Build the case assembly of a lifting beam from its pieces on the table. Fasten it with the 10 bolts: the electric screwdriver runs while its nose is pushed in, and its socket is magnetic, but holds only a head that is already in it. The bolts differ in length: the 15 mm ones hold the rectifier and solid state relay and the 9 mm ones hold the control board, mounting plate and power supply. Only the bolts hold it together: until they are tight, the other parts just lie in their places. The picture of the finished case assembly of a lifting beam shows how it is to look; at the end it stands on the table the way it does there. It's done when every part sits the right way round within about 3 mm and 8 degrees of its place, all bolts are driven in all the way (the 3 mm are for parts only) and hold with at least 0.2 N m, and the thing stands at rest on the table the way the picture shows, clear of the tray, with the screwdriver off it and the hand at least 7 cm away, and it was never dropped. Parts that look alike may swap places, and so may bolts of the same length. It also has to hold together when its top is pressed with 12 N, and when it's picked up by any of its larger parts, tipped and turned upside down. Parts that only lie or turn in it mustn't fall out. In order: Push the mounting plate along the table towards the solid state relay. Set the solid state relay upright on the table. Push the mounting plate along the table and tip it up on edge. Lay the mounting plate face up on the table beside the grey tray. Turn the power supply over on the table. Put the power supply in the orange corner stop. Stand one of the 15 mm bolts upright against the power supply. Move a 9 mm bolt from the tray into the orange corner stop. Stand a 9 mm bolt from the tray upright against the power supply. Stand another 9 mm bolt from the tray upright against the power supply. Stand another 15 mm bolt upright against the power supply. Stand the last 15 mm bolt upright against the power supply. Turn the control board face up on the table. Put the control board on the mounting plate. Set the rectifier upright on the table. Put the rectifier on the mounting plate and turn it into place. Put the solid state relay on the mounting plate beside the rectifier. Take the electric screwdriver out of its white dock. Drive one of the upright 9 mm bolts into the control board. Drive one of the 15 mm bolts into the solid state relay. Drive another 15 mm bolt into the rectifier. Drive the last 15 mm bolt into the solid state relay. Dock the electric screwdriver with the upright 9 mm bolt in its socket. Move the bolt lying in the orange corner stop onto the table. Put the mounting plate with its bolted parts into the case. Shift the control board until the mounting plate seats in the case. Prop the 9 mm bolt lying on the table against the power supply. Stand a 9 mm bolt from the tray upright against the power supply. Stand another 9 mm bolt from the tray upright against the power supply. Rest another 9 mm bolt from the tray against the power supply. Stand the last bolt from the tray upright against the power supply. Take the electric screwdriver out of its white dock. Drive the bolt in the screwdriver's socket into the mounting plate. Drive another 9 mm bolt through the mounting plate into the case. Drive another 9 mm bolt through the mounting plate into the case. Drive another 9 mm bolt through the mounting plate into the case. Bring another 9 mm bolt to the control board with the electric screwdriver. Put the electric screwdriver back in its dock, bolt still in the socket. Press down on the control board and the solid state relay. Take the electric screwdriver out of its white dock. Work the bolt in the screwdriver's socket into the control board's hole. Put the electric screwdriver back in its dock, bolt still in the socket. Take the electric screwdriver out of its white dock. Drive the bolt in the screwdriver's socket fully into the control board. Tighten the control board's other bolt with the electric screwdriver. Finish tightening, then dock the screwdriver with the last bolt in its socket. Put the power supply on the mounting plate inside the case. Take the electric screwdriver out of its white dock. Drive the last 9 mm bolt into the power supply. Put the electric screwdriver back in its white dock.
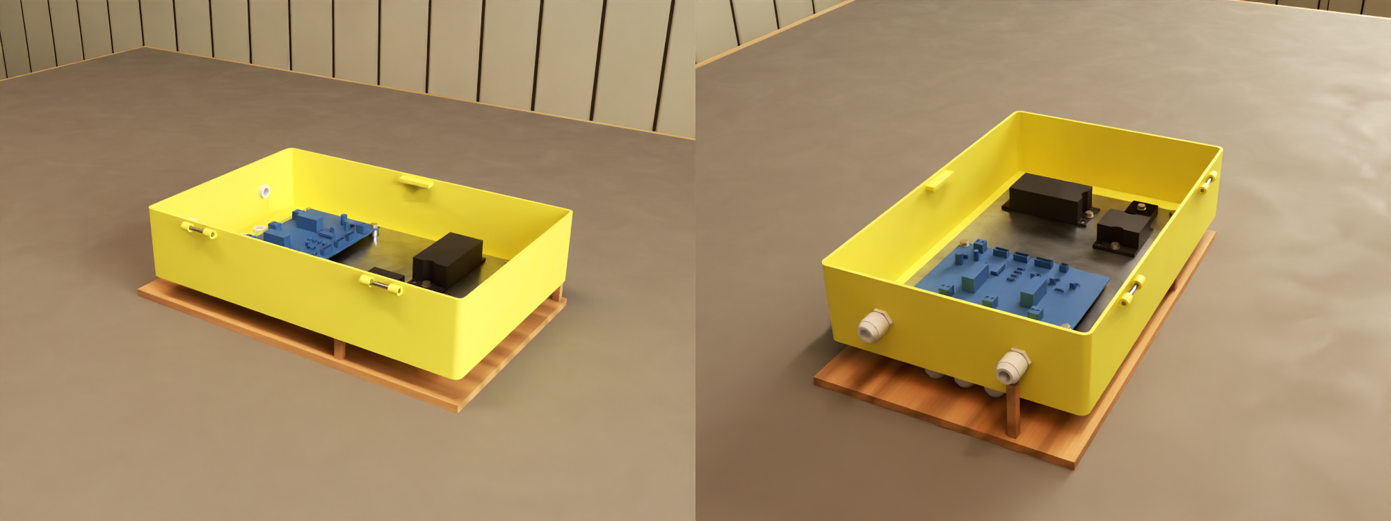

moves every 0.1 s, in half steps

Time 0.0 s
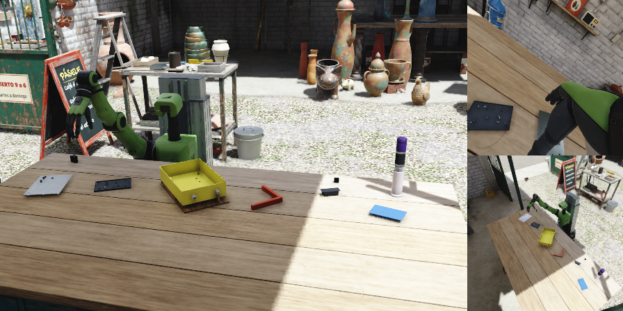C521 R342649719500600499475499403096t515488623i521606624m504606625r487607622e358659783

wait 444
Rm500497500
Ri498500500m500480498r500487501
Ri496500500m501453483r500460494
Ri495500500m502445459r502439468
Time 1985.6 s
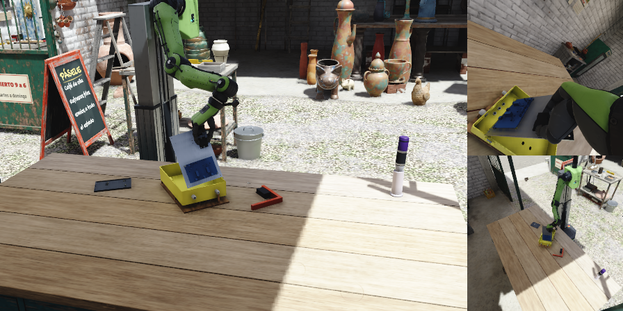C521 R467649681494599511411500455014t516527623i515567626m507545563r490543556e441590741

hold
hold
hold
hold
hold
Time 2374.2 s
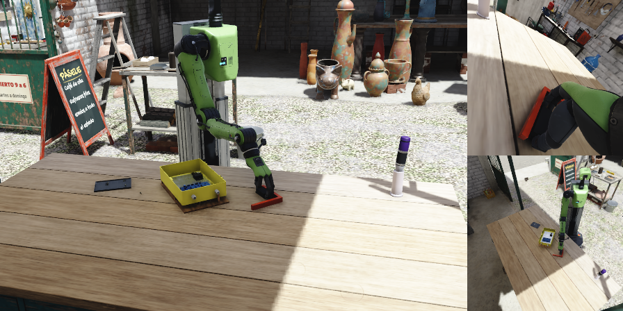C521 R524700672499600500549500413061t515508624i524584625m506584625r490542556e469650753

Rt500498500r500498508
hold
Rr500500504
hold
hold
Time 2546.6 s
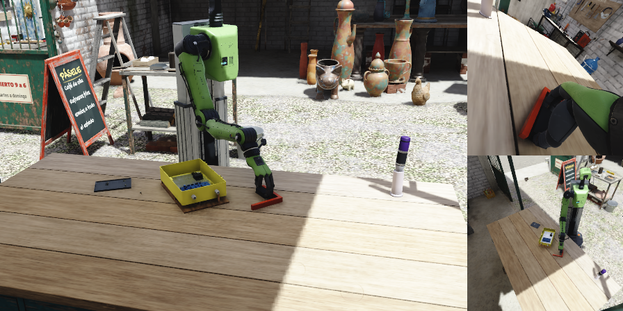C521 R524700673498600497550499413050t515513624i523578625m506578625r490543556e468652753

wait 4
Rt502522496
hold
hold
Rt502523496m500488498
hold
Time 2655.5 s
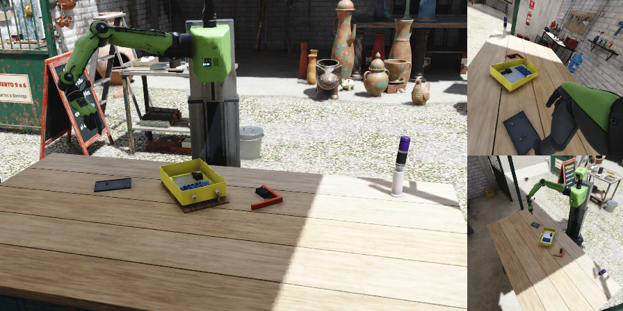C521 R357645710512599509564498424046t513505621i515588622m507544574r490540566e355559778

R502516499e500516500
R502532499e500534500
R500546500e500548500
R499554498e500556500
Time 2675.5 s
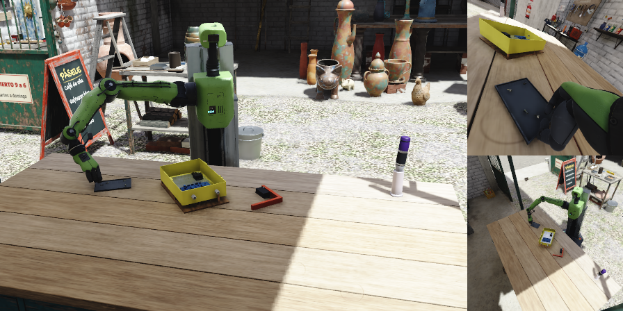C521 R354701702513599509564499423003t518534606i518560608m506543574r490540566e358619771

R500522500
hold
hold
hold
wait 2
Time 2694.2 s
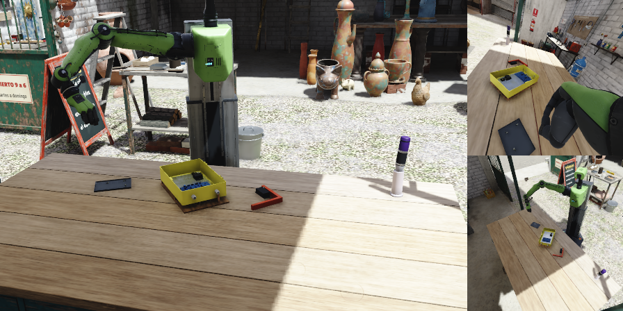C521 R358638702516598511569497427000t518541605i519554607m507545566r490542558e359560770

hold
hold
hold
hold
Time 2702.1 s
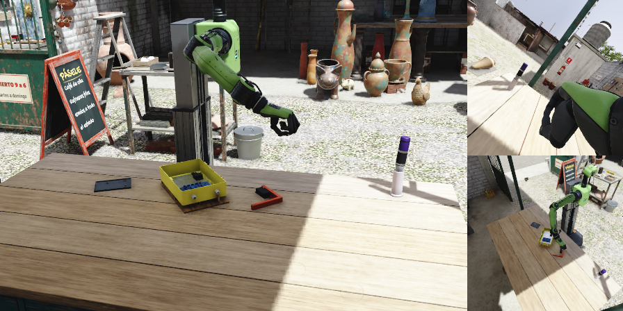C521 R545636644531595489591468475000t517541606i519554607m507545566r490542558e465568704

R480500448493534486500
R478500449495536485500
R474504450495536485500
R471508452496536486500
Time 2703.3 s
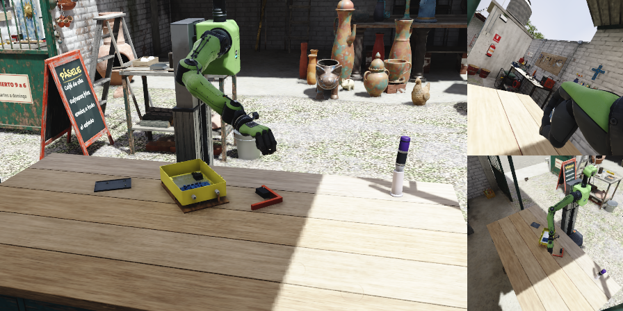C521 R527643617536584458537446424000t518541606i519554607m507545566r490542558e455590707

R465530486506536488500
R464534488506536488500
R466536494506536490500
R469538499506536490500
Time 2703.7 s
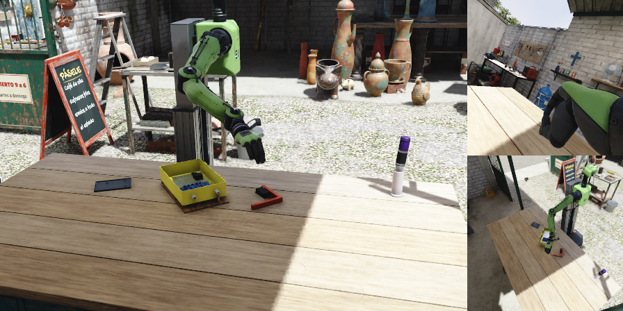C521 R519649614531583453512448415000t518541606i519554607m507545566r490542558e455598709

R471540505508536489500
R471544509509536491500
R474548515509534491500
R478550519512534492500
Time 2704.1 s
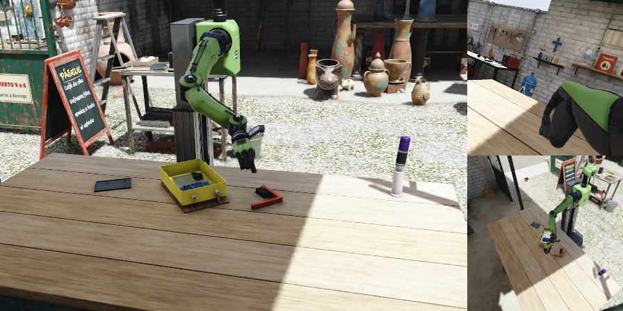C521 R513659615525584452486454412000t518541606i519554607m507545566r490542558e456607712

R482552526512536492500
R484552532513536494500
R488554536514534493500
R495556542515534495500
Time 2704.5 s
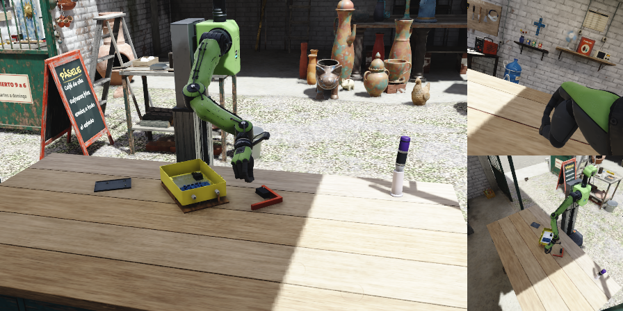C521 R509670621517587454462463415000t518541606i519554607m507545566r490542558e460616715

R500556547518534496500
R505554553518534496500
R509554560519532498500
R514550567521532497500
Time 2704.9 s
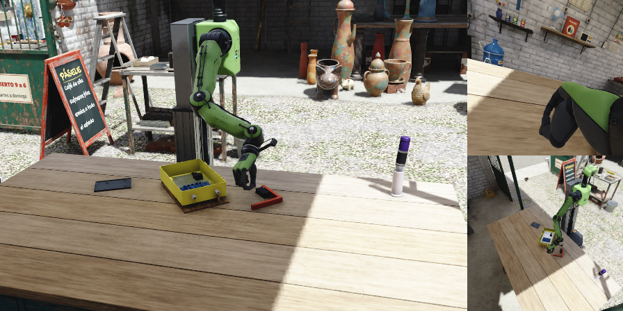C521 R510682633510592463442475423000t518541606i519554607m507545566r490542558e466624720

R520548570522532499500
R526544578522530500500
R533540584524528500500
R537534588525528501500
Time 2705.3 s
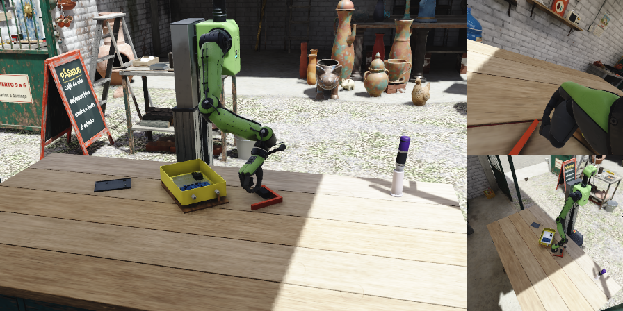C521 R514691649504597476426487434000t518541606i519554607m507545566r490542558e475632725

R539528588523526502500
R538522581521522503500
R531514565519516502500
R516506534
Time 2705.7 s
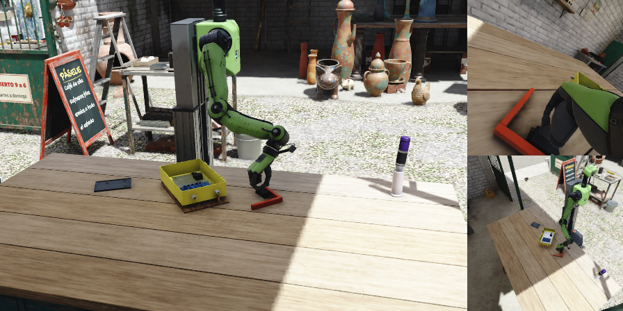C521 R521696666500600491416495445000t518541606i519554607m507545566r490542558e485636730

R505502511
hold
hold
hold
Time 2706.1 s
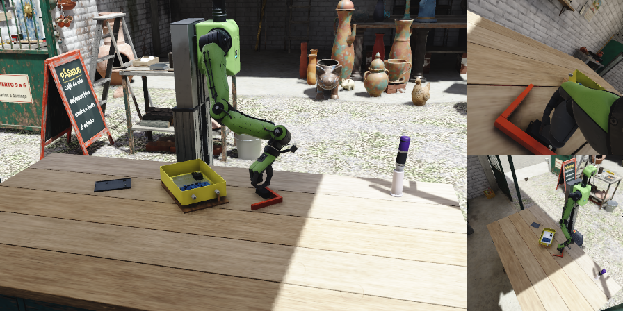C521 R522696667499600492416495446000t518541606i519554607m507545566r490542558e485636730

R506500508503502501500
R515502526507506501500
R518502538510508502500
R516502534508506503500
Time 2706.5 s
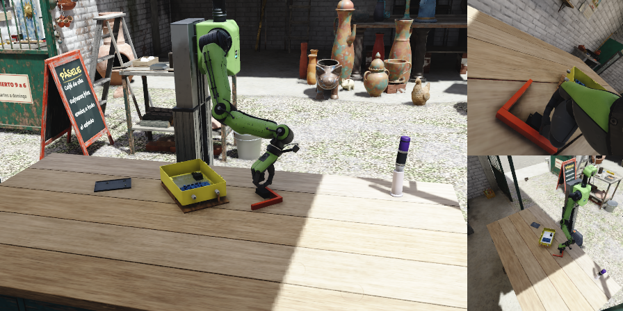C521 R524697672498600496414497449000t518541606i519554607m507545566r490542558e488637731

R511504524505504502500
R505512511504502500500
R501514502t501503498
R500510500
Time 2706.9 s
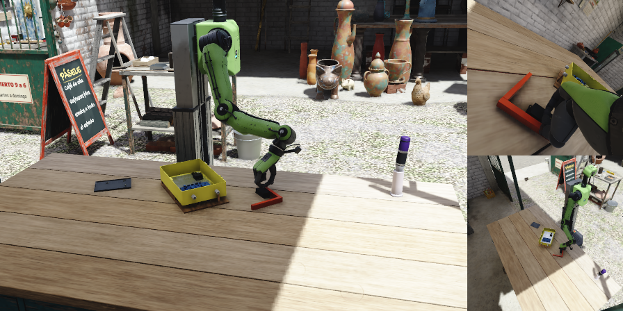C521 R525698675498600500413498450000t518541606i519554607m507545566r490542558e490638733

hold
hold
hold
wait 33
Ri500498500
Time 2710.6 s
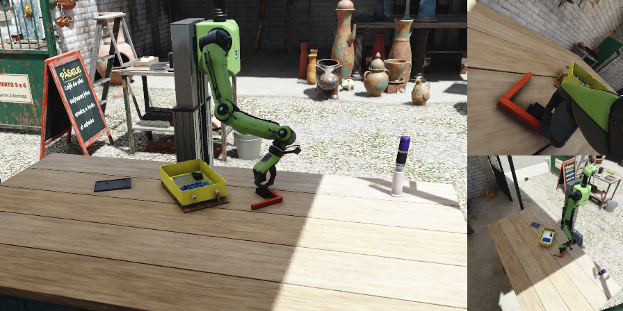C521 R525699675498600500413498450000t518541606i519554607m507545566r490542558e490638733

hold
hold
hold
R504502500499500498500
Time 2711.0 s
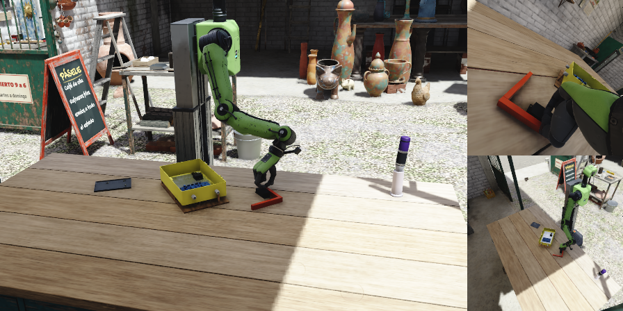C521 R525699675498600500413498450000t518542605i519554608m507545566r490542558e490638733

R506504499
R504506500i501497498
R503506501t500501500
R501506502500500500500
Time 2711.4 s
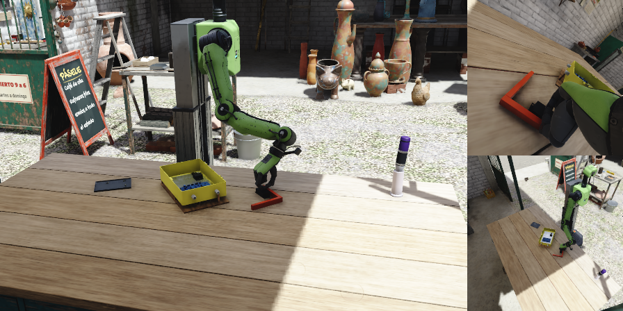C521 R526700675499600500413499450000t518543604i519554608m507545566r490542558e491638733

R500504500
R500502500500500500500
R500502500
hold
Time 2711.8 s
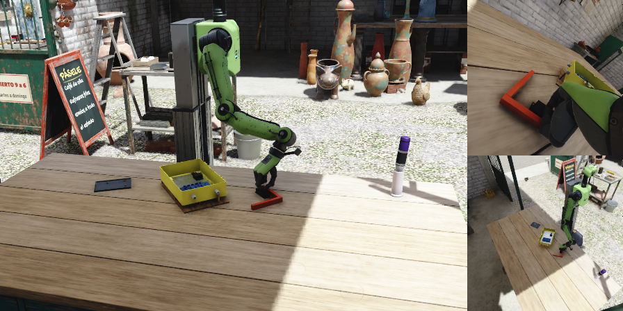C521 R526700675499600500413499450000t518543604i519554608m507545566r490542558e491638733

hold
hold
hold
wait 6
R503502501
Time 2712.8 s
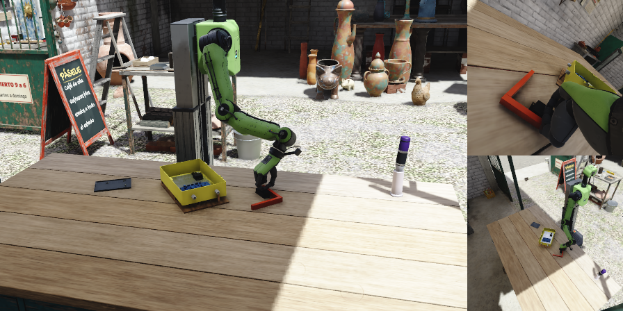C521 R526701675499600500413499450000t518543605i519554608m507545566r490542558e491638733

hold
hold
hold
hold
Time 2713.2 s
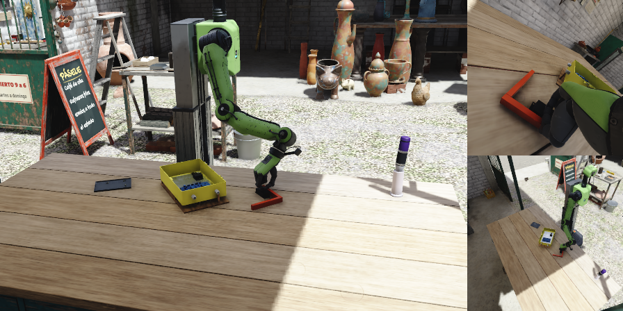C521 R526701675499600500413500450000t518543605i519554608m507545566r490542558e491638733

hold
hold
hold
hold
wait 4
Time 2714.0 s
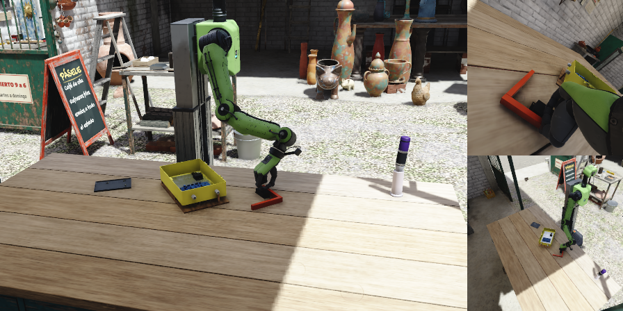C521 R526701675499600500413500450000t518543605i519554608m507545566r490542558e491638733

hold
R501504502500500500500
hold
hold
hold
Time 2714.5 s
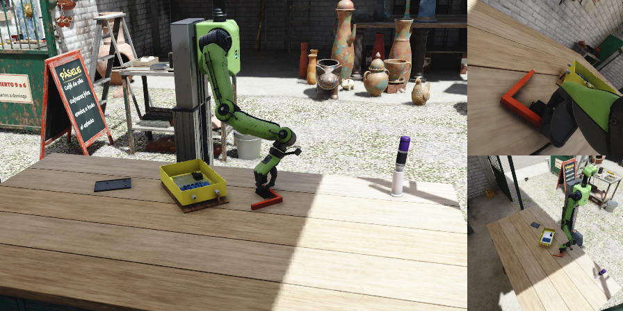C521 R527701675500600500413500450000t518543604i519554608m507545566r490542558e491638733

hold
hold
hold
hold
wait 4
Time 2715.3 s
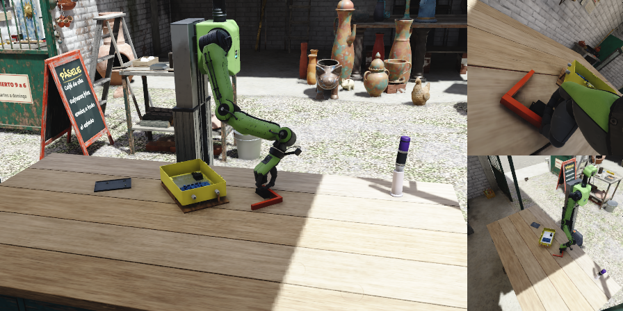C521 R527701675500600500413500450000t518543604i519554608m507545566r490542558e491638733

R503504501
hold
hold
hold
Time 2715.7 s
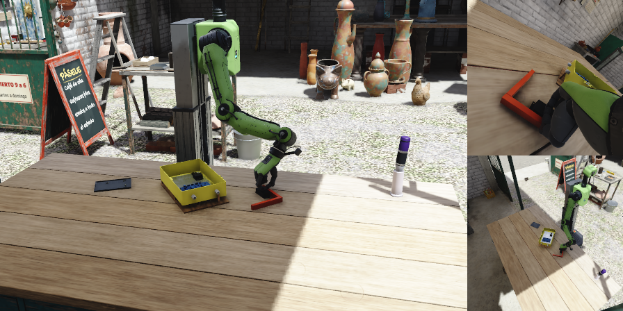C521 R527701675500600500413500450000t518543604i519554608m507545566r490542558e491638733

hold
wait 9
Ri500498499
Rt500501500i500499500
R501504502t500499500i500501500
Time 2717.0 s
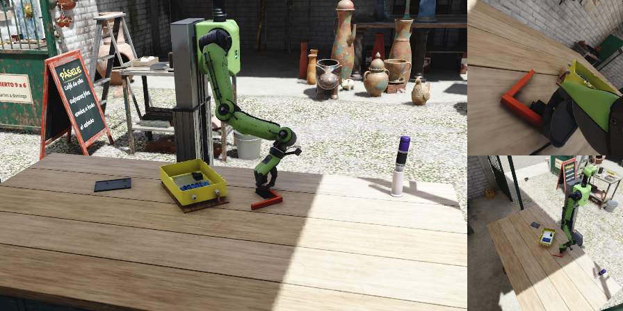C521 R527701675500600500413500450000t518543604i519554608m507545566r490542558e491638733

Rt500498500i500502500
hold
hold
hold
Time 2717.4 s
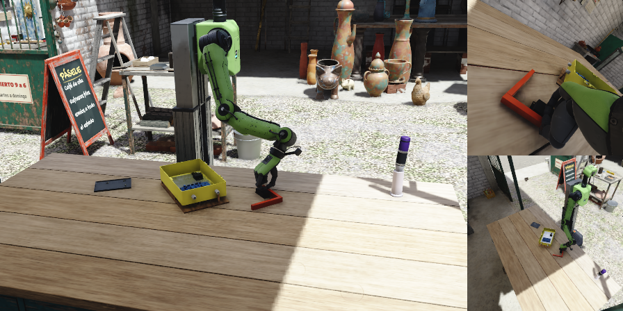C521 R527701675500600500413500450000t518541605i519555607m507545566r490542558e491638733

hold
Ri500502501
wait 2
Ri499502502
Rt500499500i499504502
Ri499505502
hold
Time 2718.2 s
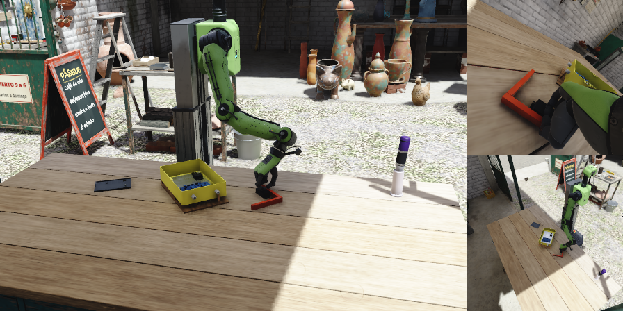C521 R527701675500600500413500450000t518540604i519557608m507545566r490542558e491638733

Rt500499500
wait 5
R500498500
R500494500
R498490505499500503500i500502502
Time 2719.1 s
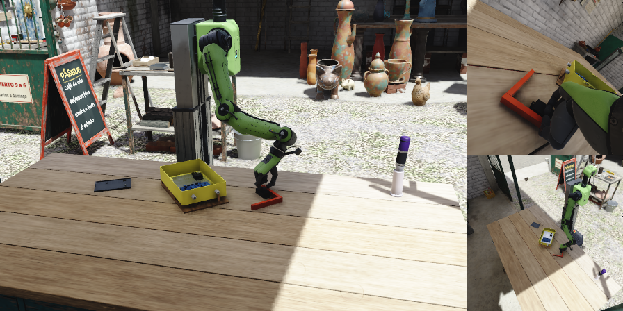C521 R527700676499600500413500450000t518539604i519560609m507545566r490542558e491638733

R493486514t500499501i500499500m500499502r500499502
R488488526497500504500t500498501i500498498m500499505r500499504
R486492531497500504500t500498501m500500506r500499505
R491496522t500498501m500500505r500499505
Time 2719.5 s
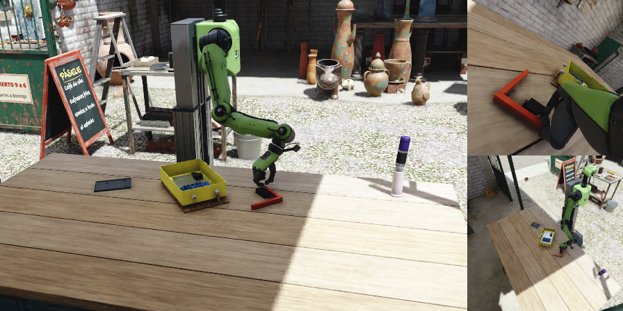C521 R525698680497600498413497450000t518538605i519559608m507544570r490541562e486640734

Rm499500504
Rm499500502
Rr500500501
hold
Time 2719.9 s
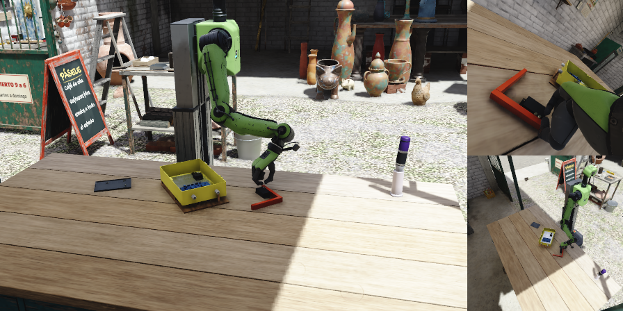C521 R524698681497600498413496450000t518537606i519559608m506544574r490540566e486640735

hold
Rm500500501
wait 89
R498498501
R498496501
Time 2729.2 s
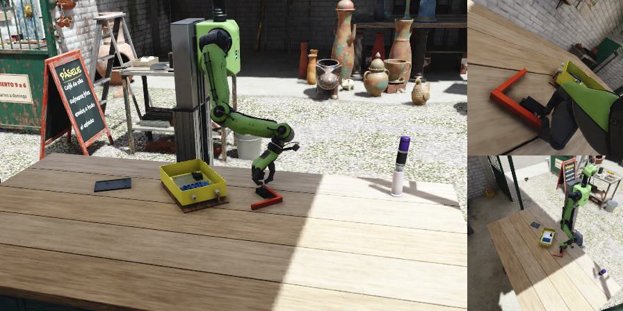C521 R524698681497600498413496450000t518536606i519559608m506544574r490540566e486640735

R500492500500500500500
R500488500
R500484500498500501500
R500480500
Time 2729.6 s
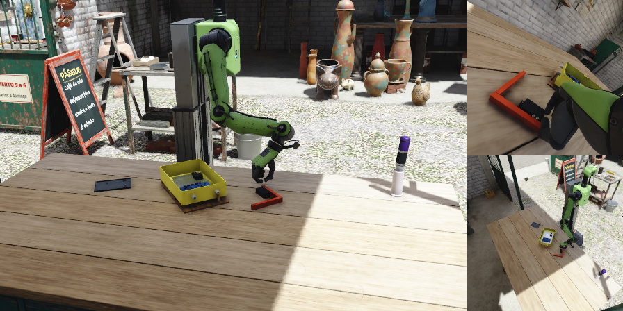C521 R524696681496600497413495450000t518536606i519559608m506544574r490540566e485640734

R500482500
R500490500501500502500
hold
hold
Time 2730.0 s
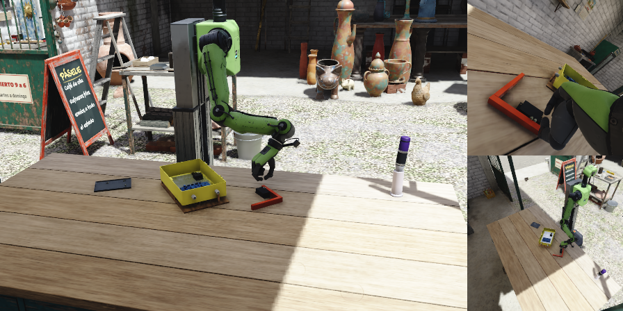C521 R524693681495600497413495450000t518536606i519559608m506544574r490540566e485639734

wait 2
Rt500499501i500500501
Rt500494506i498506508
Rt500481516i497522517
Rt501465517i497538515
Rt500461510i499535507
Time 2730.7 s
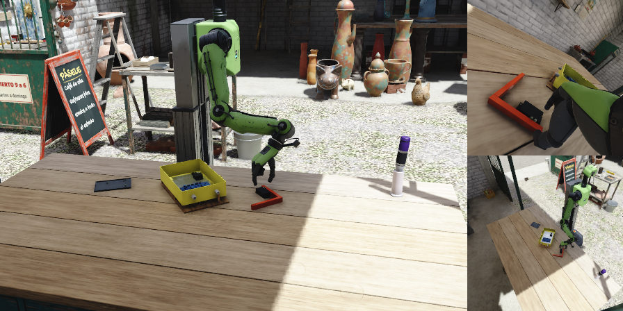C521 R524693681495600497413495450042t518510624i515590626m506544575r490540566e485639734

Rt499473502i500524499
Rt497486498
Rt497494499
hold
hold
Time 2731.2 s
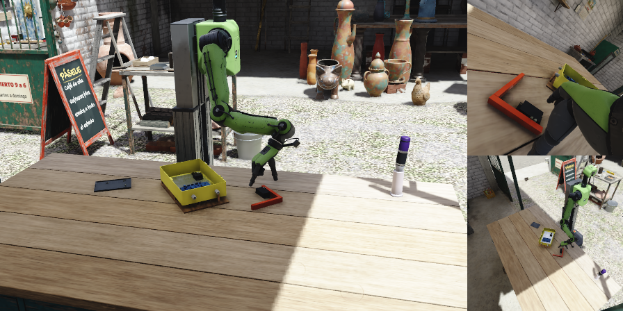C521 R524693681495600498413495450071t515488623i515604624m506544575r490540566e485639734

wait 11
R501492502
R501482502498500501500
R500472500496496500500
R498468501490492498500
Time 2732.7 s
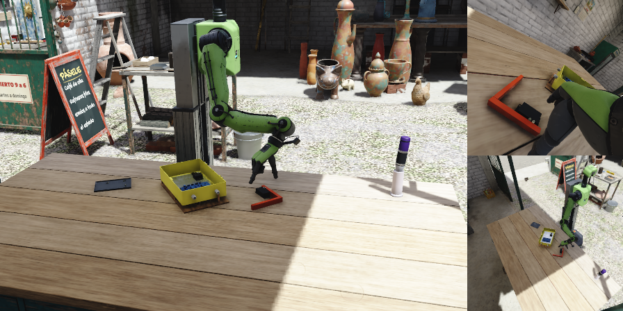C521 R524690681495600496414494449071t515488623i515604624m506544575r490540566e484639733

R497460504487486495500
R496454506481480492500t500505501i500498500
R496442506477478489500t500514501i500490501
R497432504475478490500t500516501i500488501
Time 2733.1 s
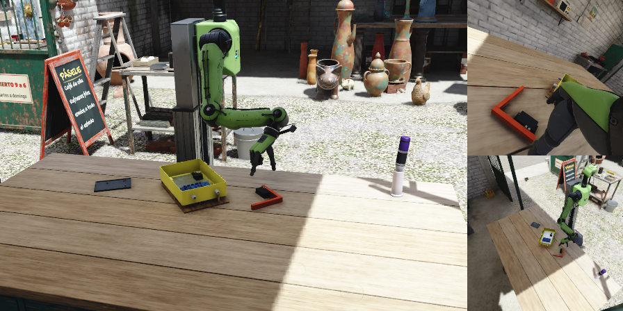C521 R524680681502598483421491440063t515494624i515599626m506544575r490540566e473638731

R497430504476480491500t500513500i500491499
R498436505478482491500t500512500i500491499
R498446505481484493500t500514500i500489500
R499454503484488494500t500513500i500487500
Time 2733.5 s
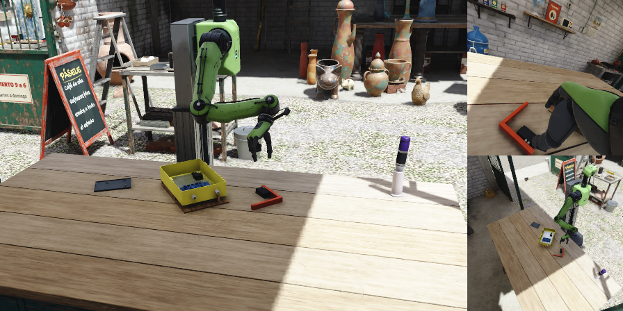C521 R524667682512594468429486431038t515511624i515585625m506544575r490540566e463632727

R500472500t500511500i500487500
R500488500497498499500t500509500i500488500
Rt500508500i500488500
R500500500t500509500i500488500
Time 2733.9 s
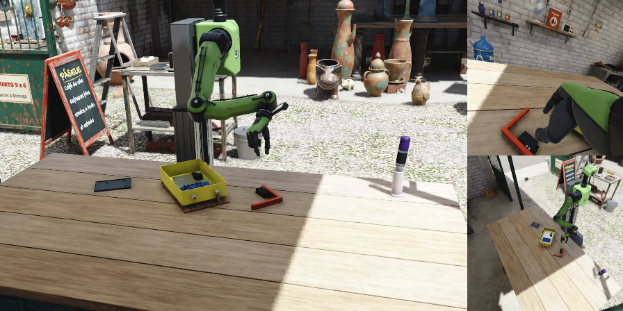C521 R524663681514592465430484430018t515524624i515569626m506544574r490540566e461630725

R500500500500500500500t500510500i500488500
Rt500510500i500495500
R497500499t500504500i500496500 B500500496
R492502497498502501500t500502500 B500500488
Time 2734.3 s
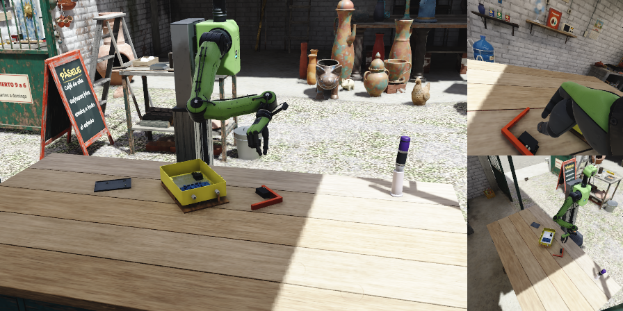C521 R523663681514592465430484430002t515535625i516559626m506544575r490540566e461630725

R480504496496506502500t500505498i501492498m500500499r500500499 B500500477
R471506494495508503500t501513496i502486495m500500497r500500497 B500500467
R463508493495510504500t500501500i500501500m501500500r500500501 B500500457
R463508493495510504500m500500501r500500501 B500500449
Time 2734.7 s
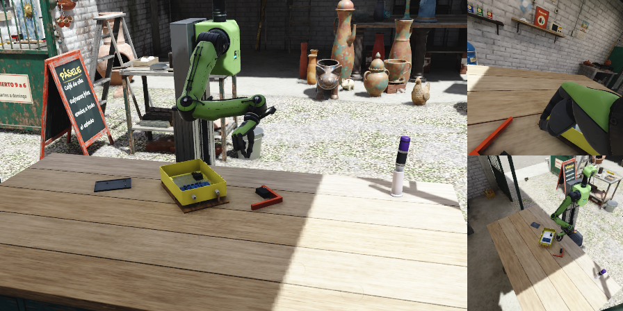C521 R504664676507592460422480441000t515540623i517552624m506544573r490540564e449629726

R464508495495510504500r500500502 B500500440
R467508496495510504500 B500500433
R469510499495508504500 B500500427
R472508502495506503500 B500500423
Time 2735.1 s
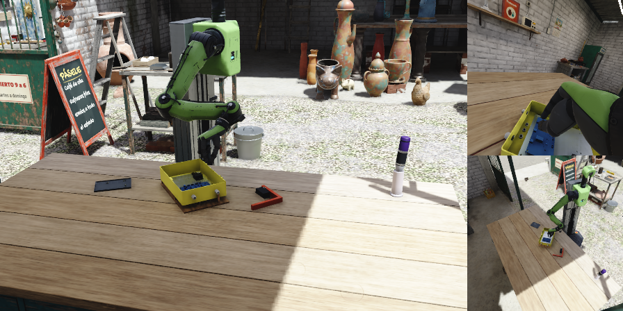C521 R467666673493590457410476463000t515537624i516557625m506544574r490540566e426627733

R478506504496506502500 B500500419
R482504504497506504500 B500500416
R486504502 B500500414
R490502502 B500500415
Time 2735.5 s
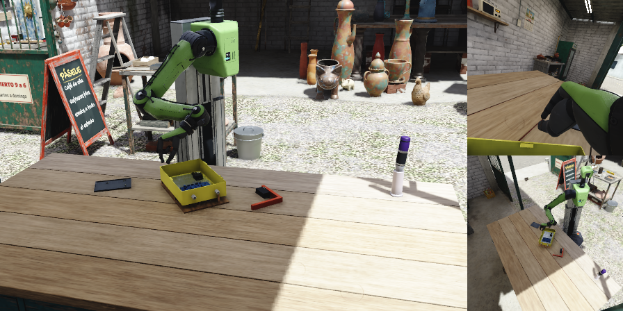C521 R425667679480589459404473489000t515537624i516557625m506544574r490540566e401626747

B500500416
R503498501 B500500419
R508496498 B500500423
R511496495501498497500 B500500429
